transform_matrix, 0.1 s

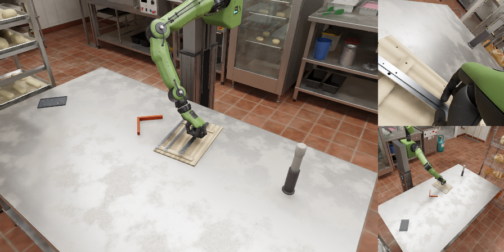R 274 -566 20, 3 -15 -99, 99 13 1, 6, tips 17 32 106, 18 61 108, 6 45 63, -10 43 55. Base. Camera 875 -1404 845, -49 64 -59, 80 61 0
matrix: -0.123 0.992 0.028 0.274 0.980 0.126 -0.155 -0.566 -0.157 0.008 -0.988 0.020; gripper: 0.006; thumb: 0.017 0.032 0.106; index: 0.018 0.061 0.108; middle: 0.006 0.045 0.063; ring: -0.010 0.043 0.055
base: 0.000 0.000 0.000

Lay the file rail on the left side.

matrix: -0.123 0.992 0.027 0.274 0.980 0.126 -0.155 -0.566 -0.157 0.007 -0.988 0.011; gripper: 0.000; thumb: 0.018 0.036 0.104; index: 0.019 0.056 0.105; ring: -0.010 0.042 0.056
